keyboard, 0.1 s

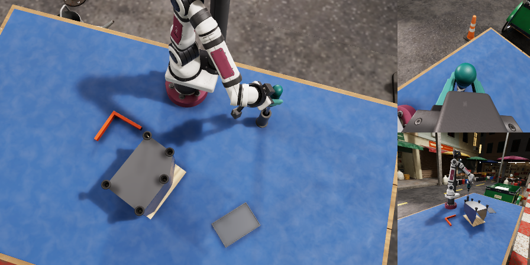R 238 1063 458, 57 76 31, 48 0 -88, 34. Camera 1307, -1 95 30, 100 1 0

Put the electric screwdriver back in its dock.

> f14 s1 x10
